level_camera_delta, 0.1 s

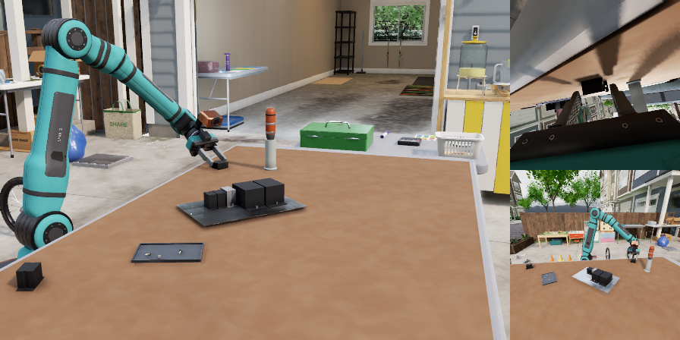R -139 449 1903, 60 53 -60, 71 0 71, 53. Camera 475, 0 25 97, 100 0 0

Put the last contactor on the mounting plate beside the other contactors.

R500499500500500499460
